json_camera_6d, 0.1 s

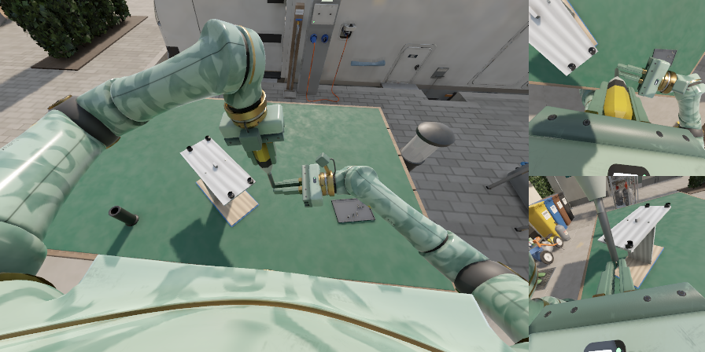R 40 36 516, -94 11 32, 9 -83 54, 10. L 0 -40 405, 21 54 81, 97 -5 -22, 33. Base. Head 5 57. Camera 676, 0 -55 -84
{"right": {"position": [0.040, 0.036, 0.516], "rotation": [-0.330, -0.540, -0.775, 0.090, -0.835, 0.543], "gripper": 0.010}, "left": {"position": [0.000, -0.040, 0.405], "rotation": [0.079, -0.840, 0.536, 0.974, -0.048, -0.220], "gripper": 0.033}, "base": [0.000, 0.000, 0.000], "head": [0.094, 0.991]}

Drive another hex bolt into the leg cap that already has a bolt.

{"right": {"position": [0.043, 0.036, 0.516], "rotation": [-0.329, -0.539, -0.775, 0.091, -0.835, 0.543], "gripper": 0.010}, "left": {"position": [-0.002, -0.044, 0.401], "rotation": [0.079, -0.840, 0.536, 0.974, -0.048, -0.220], "gripper": 0.000}, "base": [0.000, 0.000, 0.000], "head": [0.095, 0.991]}
